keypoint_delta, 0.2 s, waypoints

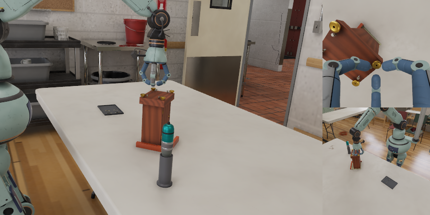R -14 279 1190, -2 100 -9, 8 9 99, 25, tips 0 -21 132, 17 10 132, -18 10 132. Base. Camera 494, 2 29 96, 100 -6 0

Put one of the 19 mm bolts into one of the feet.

R500495500500499496501500504t500500500i500500500m500500499 B500500500
